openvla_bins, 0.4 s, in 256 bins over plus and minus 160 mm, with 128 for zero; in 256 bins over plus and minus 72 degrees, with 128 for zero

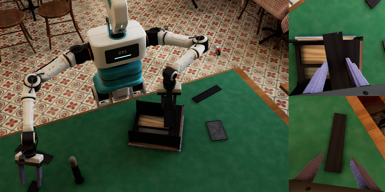R -586 452 1475, -7 95 30, -99 -11 12, 79. L 139 60 1665, 3 68 73, 100 1 -5, 52. Base. Camera 2160, -2 -70 -71

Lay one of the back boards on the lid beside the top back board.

128 128 128 128 128 128 157 106 148 134 128 136 136 83 128 128 128
